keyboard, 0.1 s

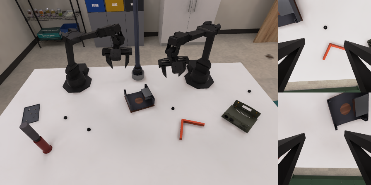R -123 511 701, -3 100 -6, 100 4 5, 66. L 170 549 663, 10 100 0, 99 -10 4, 66. Camera 810, -2 71 70, 100 2 0

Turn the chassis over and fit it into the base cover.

L> x6
